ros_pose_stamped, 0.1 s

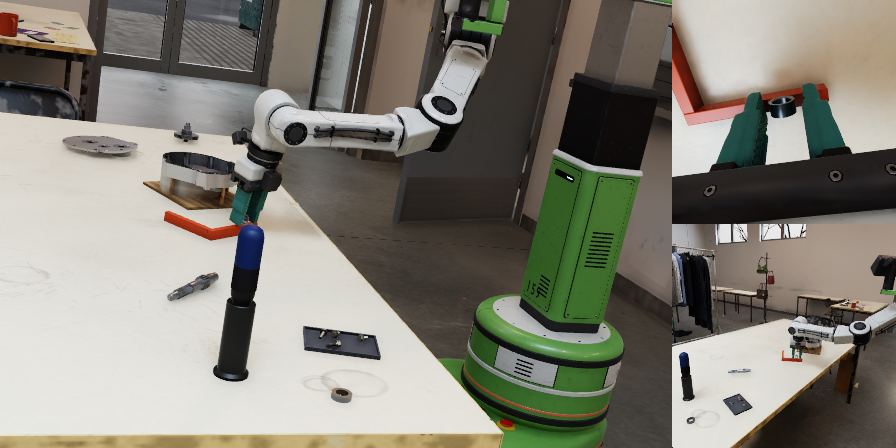R 865 260 37, 11 -16 -98, -83 -56 0, 33. Base. Camera 1313 1993 553, -33 -90 -27, -94 30 17
pose: {position: {x: 0.8655, y: 0.2603, z: 0.0366}, orientation: {x: 0.879, y: -0.467, z: 0.087, w: 0.044}}
gripper: {position: 0.0327}
base: {forward: 0.0000, left: 0.0000, turn_left: 0.000}

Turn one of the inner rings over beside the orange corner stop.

pose: {position: {x: 0.8672, y: 0.2581, z: 0.0373}, orientation: {x: 0.881, y: -0.473, z: 0.015, w: 0.008}}
